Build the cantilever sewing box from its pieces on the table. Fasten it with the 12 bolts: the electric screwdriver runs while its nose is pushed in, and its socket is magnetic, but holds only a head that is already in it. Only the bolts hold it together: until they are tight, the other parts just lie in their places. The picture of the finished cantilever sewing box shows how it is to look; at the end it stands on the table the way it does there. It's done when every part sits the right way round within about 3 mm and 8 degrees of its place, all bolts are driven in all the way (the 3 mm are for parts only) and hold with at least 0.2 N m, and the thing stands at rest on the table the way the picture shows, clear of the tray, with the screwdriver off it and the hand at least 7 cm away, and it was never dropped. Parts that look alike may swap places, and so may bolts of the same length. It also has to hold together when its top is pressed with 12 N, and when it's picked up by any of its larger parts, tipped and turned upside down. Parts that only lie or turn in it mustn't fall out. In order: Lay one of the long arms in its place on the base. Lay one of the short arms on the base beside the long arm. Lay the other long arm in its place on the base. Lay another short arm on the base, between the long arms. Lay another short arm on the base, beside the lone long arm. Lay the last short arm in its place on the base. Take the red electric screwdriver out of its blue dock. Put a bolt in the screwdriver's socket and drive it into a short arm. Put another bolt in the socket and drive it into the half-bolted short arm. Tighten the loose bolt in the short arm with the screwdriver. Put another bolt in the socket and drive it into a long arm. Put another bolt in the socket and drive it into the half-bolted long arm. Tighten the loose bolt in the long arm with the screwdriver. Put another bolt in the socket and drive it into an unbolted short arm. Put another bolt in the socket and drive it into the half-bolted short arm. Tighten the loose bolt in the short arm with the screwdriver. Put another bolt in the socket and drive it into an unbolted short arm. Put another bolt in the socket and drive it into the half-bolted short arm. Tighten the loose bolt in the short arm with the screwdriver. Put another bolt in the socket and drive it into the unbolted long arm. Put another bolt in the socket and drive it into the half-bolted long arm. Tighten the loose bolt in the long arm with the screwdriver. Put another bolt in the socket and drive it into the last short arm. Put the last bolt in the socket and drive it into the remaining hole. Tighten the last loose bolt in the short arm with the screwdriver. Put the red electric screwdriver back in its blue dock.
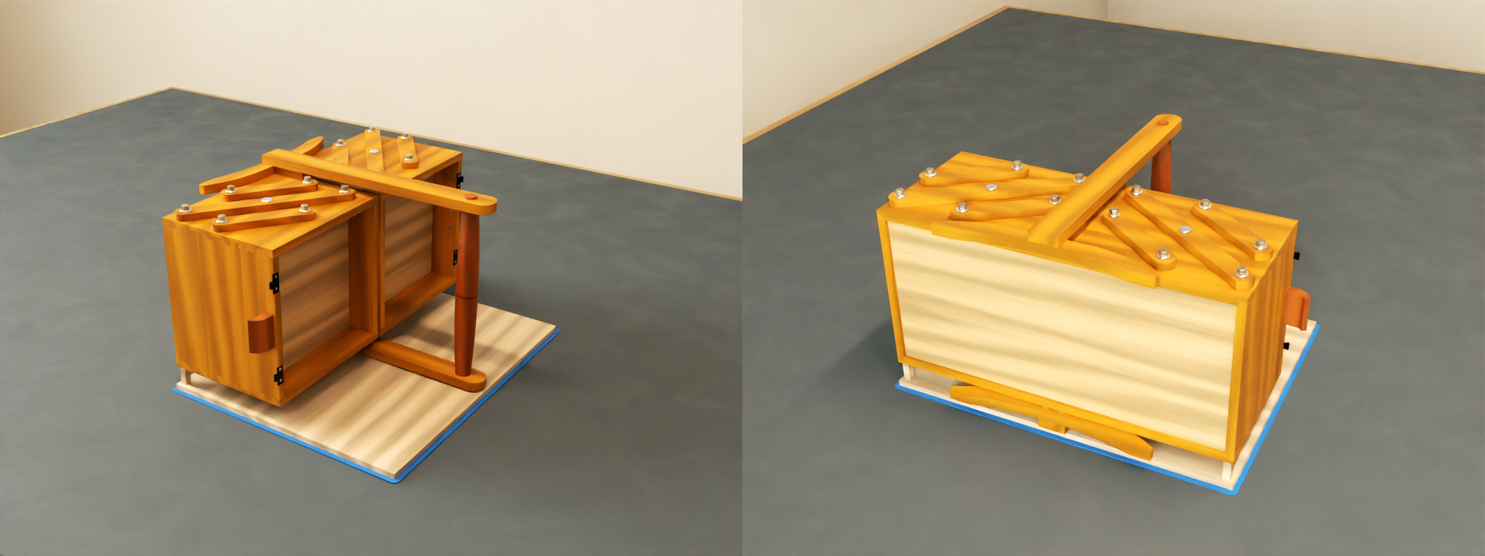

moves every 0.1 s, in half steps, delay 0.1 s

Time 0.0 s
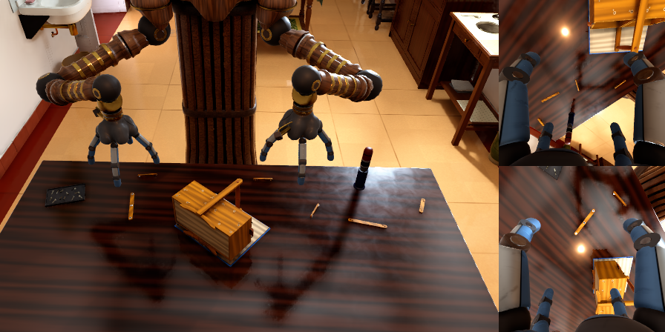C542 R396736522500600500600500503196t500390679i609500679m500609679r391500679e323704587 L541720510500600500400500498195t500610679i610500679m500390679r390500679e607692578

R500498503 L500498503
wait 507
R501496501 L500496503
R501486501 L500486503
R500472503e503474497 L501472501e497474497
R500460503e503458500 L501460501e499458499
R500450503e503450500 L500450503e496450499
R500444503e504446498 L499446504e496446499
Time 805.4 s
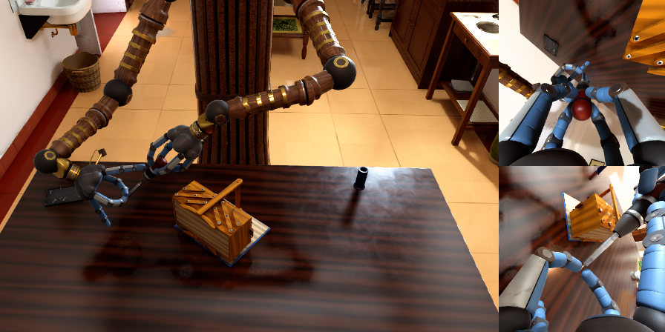C542 R396767507584554495506481402008t500486663i640500662m499514662r360500663e374721608 L426736515427567485567574502028t500523677i522500677m500476678r476500678e575668556

Ri504500496r495500496 Lt498473482
Lt498472482
R501496501i502500499 Lt498472482
R492490503r498500498 Lt498472482
R478486507 L504496504t498472482
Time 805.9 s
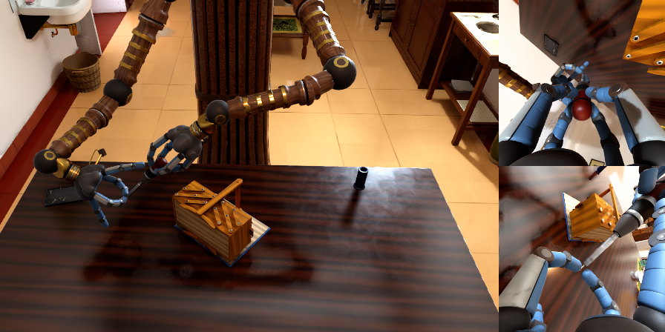C542 R396767506584554495506481402009t500486663i646500657m499514663r355500658e374721608 L426736514427567485567574502028t500523677i522500677m500476678r476500678e575668556

R461488513495496506500 L519494504t498472482
R448496520489492512500e470482503 L537490501t498472482
R438504532484486518500 L553478492498502493500t498472482
R427512541478482523500 L563466476498506482500t498472482
R420518546476478529500 L565452462499512472500t498472482
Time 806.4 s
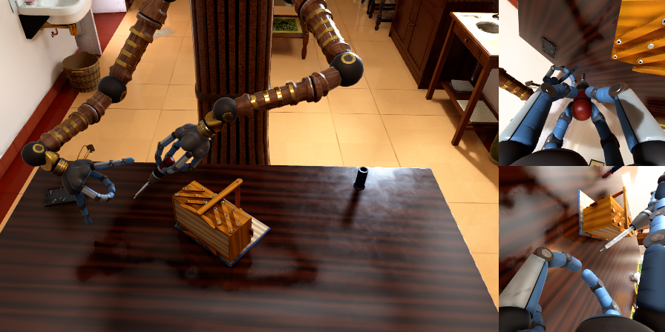C542 R381767512578562495516472405009t500486663i646500658m499514663r354500657e369719611 L435733513430570485570571501028t500523677i522500677m500476678r476500678e581665557

R418520547474472534500 L566444449497516465500t498472482
R420520546474468534500 L564438442497518459500t498472482e462398473
R421518544476466535500 L564438442500520456500t498472482
R422518543477464536500 L564440442501522455500t498472482
R425518543479464538500e474500534 L567446439502522453500t498472482
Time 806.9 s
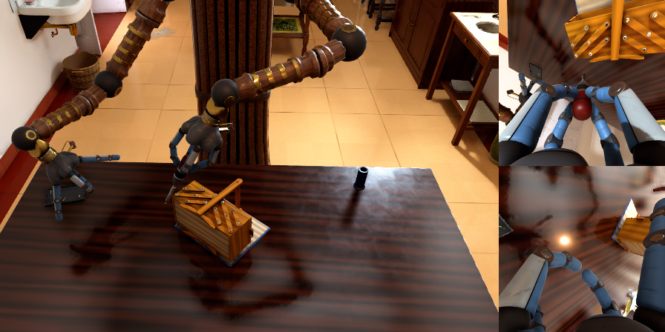C542 R358773524557582496551460424009t500486663i646500658m499514663r354500657e362719620 L454720498457590493590542487028t500523677i522500677m500476678r476500678e577640551

R427518541482462538500 L568454438503520456500t498472482
R427518541484460537500 L568466441504520460500t498472482e422460487
R425518543487460534500 L563476447504516469500t498472482
R423518545490460534500 L556482454503512476500t498472482
R423518545491458536500 L545498466502510480500t498472482
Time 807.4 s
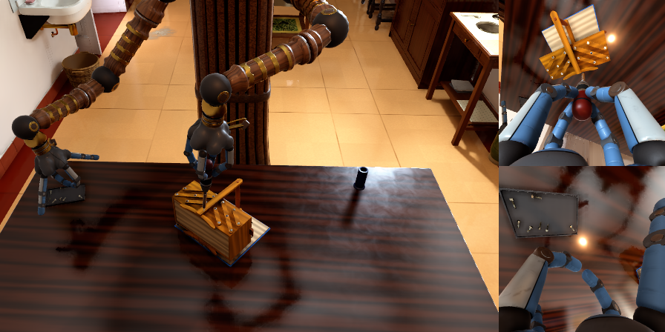C542 R335780535529596498586473456009t500486663i646500658m499515663r354500657e357720631 L472712483489599502595511471028t500523677i522500677m500476678r476500678e561627548

R423518545494458536500 L532512478502508486500t498472482
R424520544498462531500e477490533 L517520491500504492500t498472482e467510497
R427520541500468527500 L507516498t498472482
R435516538501474523500 L503508503t498472482
R446514532501478520500 Lt498472482
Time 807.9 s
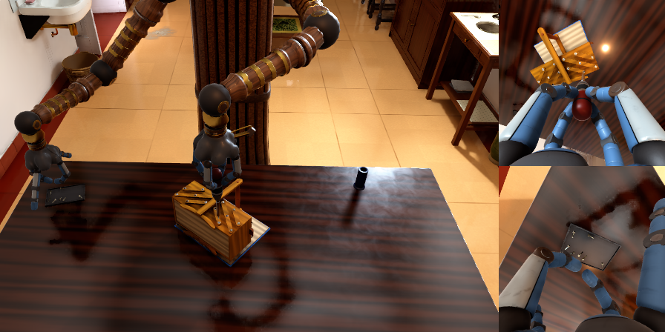C542 R312786546501600499600499492009t500486663i646500658m499515663r354500657e352719643 L478716478498600504594503467028t500523677i522500677m500476678r476500678e554628547

R458518524501482514500 Lt498472482
R474524517502488510500 Lt498472482
R486524509502494507500 Lt498472482
R496520504 Lt498472482
R503510503 Lt498472482
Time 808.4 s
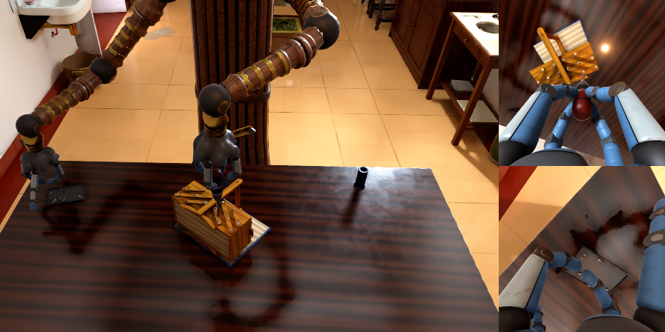C542 R303792551491600500600509504009t500486663i646500658m499515663r354500657e351719647 L478716478498600503594503467028t500523677i522500677m500476678r476500678e554628547

Lt498472482
Lt498472482
Lt498472482
Lt498472482
R501498501 Lt498472482
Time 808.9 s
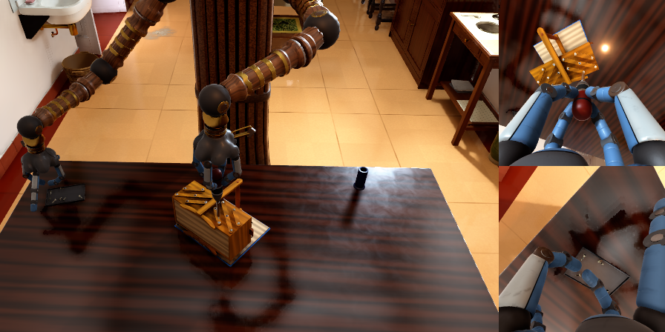C542 R303793551491600500600509504009t500486663i646500658m499515663r354500657e352719647 L478716478498600503594503467028t500523677i522500677m500476678r476500678e554628547

Lt498472482
Lt498472482
Lt498472482
Lt498472482
Lt498472482
Lt498472482
Lt498472482
Lt498472482
Lt498472482
Lt498472482
Lt498472482
Lt498472482
Lt498472482
Lt498472482
Lt498472482
Lt498472482
Lt498472482
Lt498472482
Lt498472482
Lt498472482
Lt498472482
Lt498472482
Lt498472482
Lt498472482
Lt498472482
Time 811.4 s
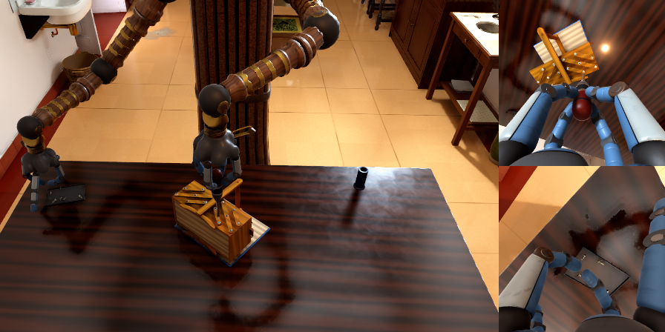C542 R303794551491600500600509504009t500486663i646500658m499515663r354500657e352719647 L478716478498600503594503467028t500523677i522500677m500476678r476500678e554628547

Lt498472482
Lt498472482
Lt498472482
Lt498472482
Lt498472482
Lt498472482
Lt498472482
Lt498472482
Lt498472482
Lt498472482
Lt498472482
Lt498472482
Lt498472482
Lt498472482
Lt498472482
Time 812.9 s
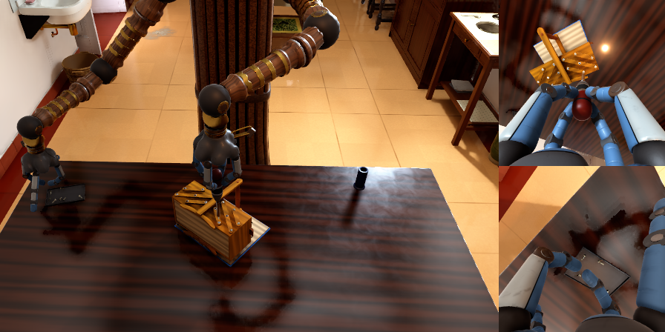C542 R303794551491600500600509504009t500486663i646500658m499515663r354500657e352719647 L478716478498600503594503467028t500523677i522500677m500476678r476500678e554628547

Lt498472482
Lt498472482
Lt498472482
Lt498472482
Lt498472482
Lt498472482
Lt498472482
Lt498472482
Lt498472482
Lt498472482
Lt498472482
Lt498472482
Lt498472482
L503496503t498472482
L503500503t498472482
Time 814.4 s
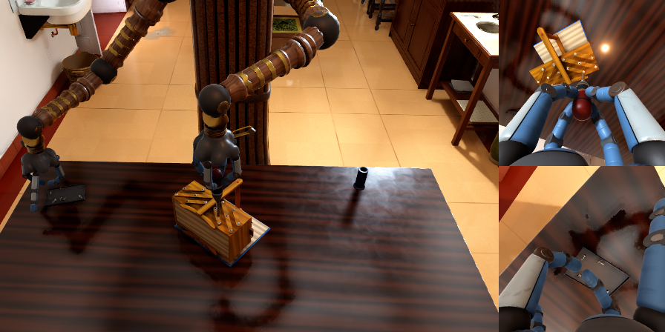C542 R303794551491600500600509504009t500486663i646500658m499515663r354500657e352719647 L478716478498600503594503467028t500523677i522500677m500476678r476500678e554628547

L503504503t498472482
L501508501t498472482
L501508501t498472482
L503506503t498472482
L503504503t498472482
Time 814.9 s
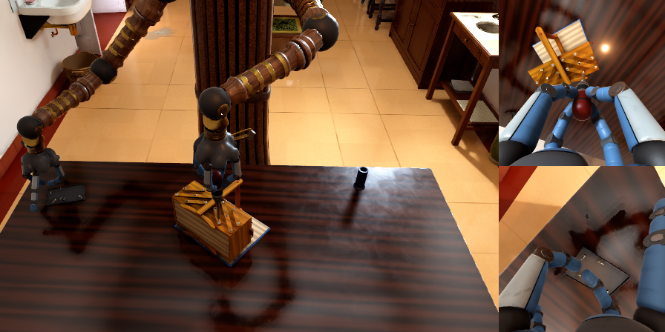C542 R303794551491600500600509504009t500486663i646500658m499515663r354500657e352719647 L478718478498600503594503467028t500523677i522500677m500476678r476500678e554630547

Lt498472482
L502498504t498472482
Lt498472482
Lt498472482
Lt498472482
Lt498472482
Lt498472482
Lt498472482
Lt498472482
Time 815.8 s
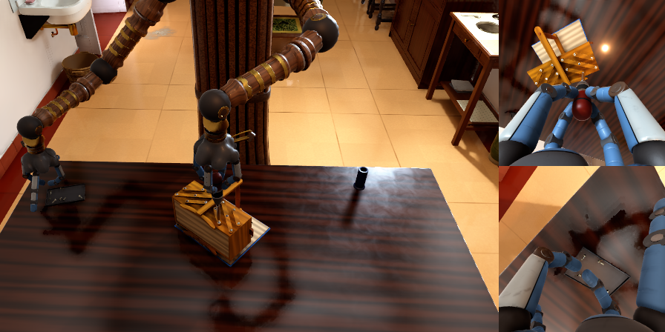C542 R303794551491600500600509504009t500486663i646500658m499515663r354500657e352719647 L478720478498600503594503467028t500523677i522500677m500476678r476500678e554631547

Lt498472482
Lt498472482
Lt498472482
Lt498472482
Lt498472482
Lt498472482
Lt498472482
Lt498472482
Lt498472482
Lt498472482i465500475
Lt498472482
Lt498472482
Lt498472482
Lt498472482
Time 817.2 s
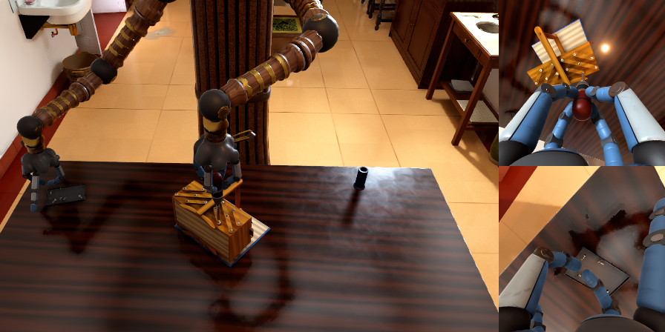C542 R303794551491600500600509504009t500486663i646500658m499515663r354500657e352719647 L478720478498600503594503467028t500523677i522500677m500476678r476500678e554631547

Lt498472482
Lt498472482
Lt498472482
Lt498472482
Lt498472482
Lt498472482
L503498503t498472482
L503500503t498472482
L503502503t498472482
L503500503t498472482
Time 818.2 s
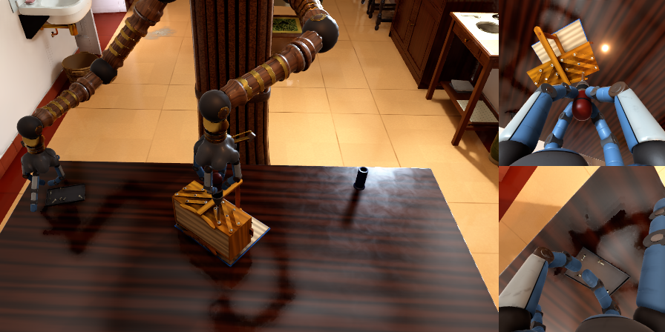C542 R303794551491600500600509504009t500486663i646500658m499515663r354500657e352719647 L478720478498600503594503467028t500523677i522500677m500476678r476500678e554631547

L503498503t498472482
L503498503t498472482
Lt498472482
L503500503t498472482
L503500503t498472482
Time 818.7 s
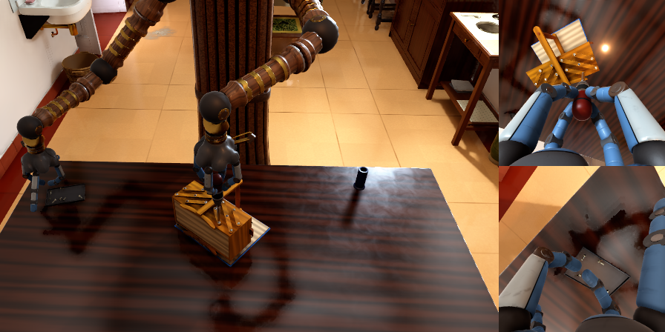C542 R303794551491600500600509504009t500486663i646500658m499515663r354500657e352719647 L478721478498600503594503467028t500523677i522500677m500476678r476500678e554632547

L502500504t498472482
L502500504t498472482
L503502503t498472482i465499475
L503500503t498472482
L503500503t498472482
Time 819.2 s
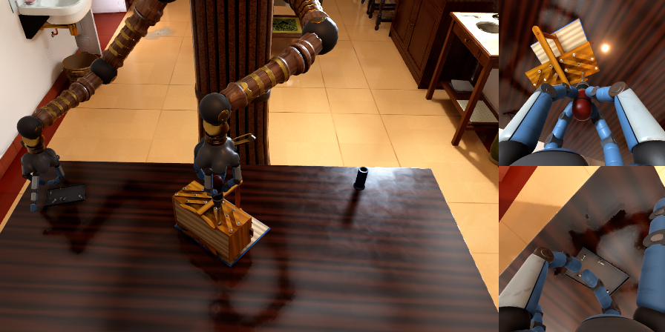C542 R303794551491600500600509504009t500486663i646500658m499515663r354500657e352719647 L478723478498600503594503467028t500523677i522499677m500476678r476500678e554632547

Lt498472482
Lt498472482
Lt498472482
Lt498472482
Lt498472482
Lt498472482
Lt498472482
Lt498472482
Lt498472482
Lt498472482
Lt498472482
Lt498472482
Lt498472482
Lt498472482
Lt498472482
Lt498472482
Lt498472482
Lt498472482
Lt498472482
Lt498472482
Lt498472482i465500476
Lt498472482
Lt498472482
Lt498472482
Lt498472482
Lt498472482
Lt498472482
Lt498472482
Lt498472482
Lt498472482
Lt497472482
Lt497472482
Lt497472482
Lt497472482
Lt497472482
L503496503t497472482
L502492504t497472482
L500490503t497472482
Lt497472482m499543468
L503494503t497472482
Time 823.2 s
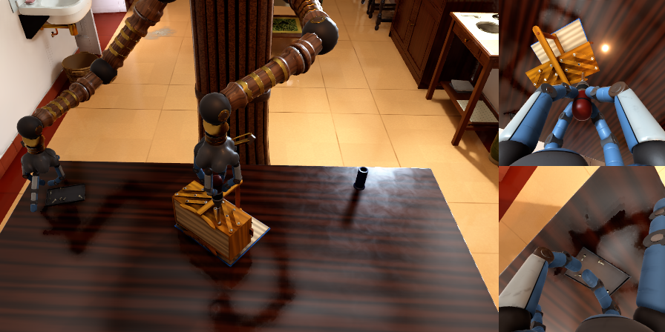C542 R303794550491600500600509504009t500486663i646500658m499515663r354500657e351719647 L478722478498600503594503467028t500523677i522500677m500476678r476500678e554632547

Lt497472482
Lt497472482
Lt497472482
Lt497472482
Lt497472482
Lt497472482
Lt497472482
Lt497472482
Lt497472482
Lt497472482
Lt497472482
Lt497472482
Lt497472482
Lt497472482
Lt497472482
Lt497472482
Lt497472482
Lt497472482
Lt497472482
Lt497472482
Lt497472482
Lt497472482
Lt497472482
Lt497472482
Lt497472482
Lt497472482
Lt497472482
L502498504t497472482
L502502504t497472482
L502502504t497472482
Lt497472482
Lt497472482m499543469
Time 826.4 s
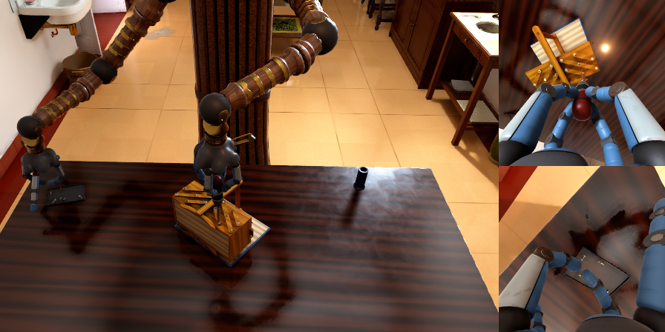C542 R303794551491600500600509504009t500486663i646500658m499515663r354500657e352719647 L478723478498600503594503467028t500523677i522500677m500476678r476500678e554633547

Lt497472482
Lt497472482
Lt497472482
Lt497472482
Lt497472482
Lt497472482
Lt497472482
Lt497472482
Lt497472482
Lt497472482
Lt497472482
Lt497472482
Lt497472482
Lt497472482
Lt497472482
Lt497472482
Lt497472482
Lt497472482
Lt497472482
Lt497472482
Lt497472482
Lt497472482
Lt497472482
Lt497472482
Lt497472482
Lt497472482
L503496503t497472482
L503490503t497472482e484496499
Re497496494 Lt497472482m499543468
L502490504t497472482
Lt497472482
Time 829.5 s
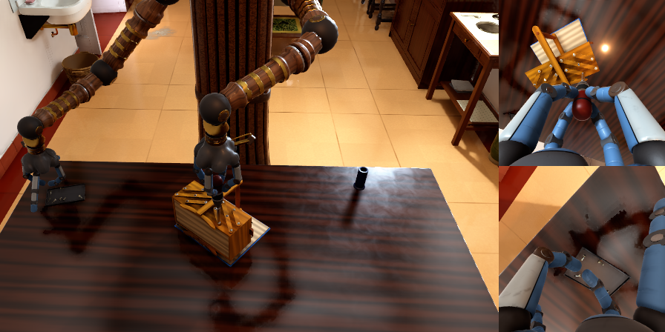C542 R303794551491600500600509504009t500486663i646500658m499515663r354500657e351720647 L478722478499600503594502467028t500523677i522500677m500476678r476500678e554631547

Lt497472482
Lt497472482
Lt497472482
Lt497472482
Lt497472482
Lt497472482
Lt497472482
Lt497472482
Lt497472482
Lt497472482
Lt497472482
Lt497472482
Lt497472482
Lt497472482r540500472
Lt497472482
Lt497472482
Lt497472482
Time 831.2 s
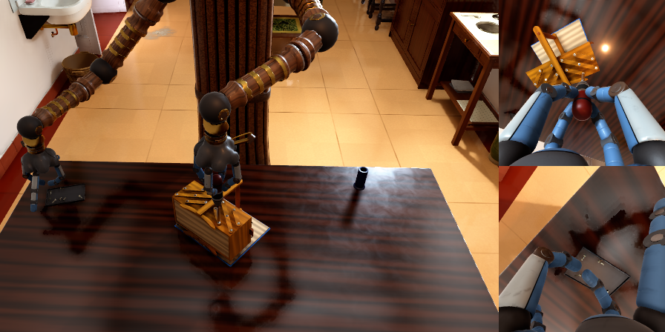C542 R303794551491600500600509504009t500486663i646500658m499515663r354500657e351719647 L478722478498600503594503467028t500523677i522500677m500476678r476500678e554630547

Lt497472482
Lt497472482
Lt497472482
Lt497472482
Lt497472482
Lt497472482
Lt497472482
Lt497472482
Lt497472482
Lt497472482
L501500501t497472482
L503504500t497472482
Lt497472482
Lt497472482
L503500503t497472482
Lt497472482
Lt497472482
Lt497472482
Lt497472482
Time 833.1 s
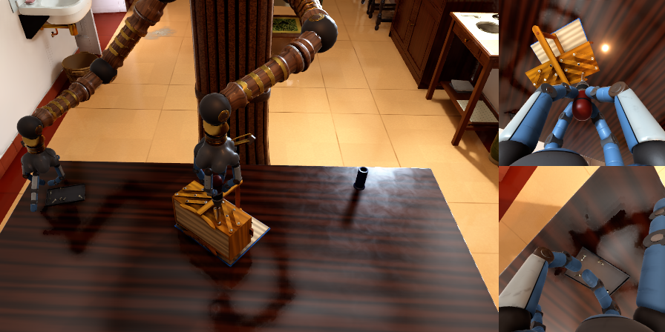C542 R303794551491600500600509504009t500486663i646500658m499515663r354500657e351719647 L478722478498600503594503467028t500523677i522500677m500476678r476500678e553631547

Lt497472482
Lt497472482
Lt497472482
Lt497472482
Lt497472482
Lt497472482
Lt497472482
Lt497472482
Lt497472482
Lt497472482
Lt497472482
Lt497472482
Lt497472482
Lt497472482
Lt497472482
Lt497472482
Lt497472482
Lt497472482
Lt497472482
Lt497472482
L503498503t497472482
L503494503t497472482
L503490503t497472482
Lt497472482
Lt497472482
Lt497472482
Lt497472482
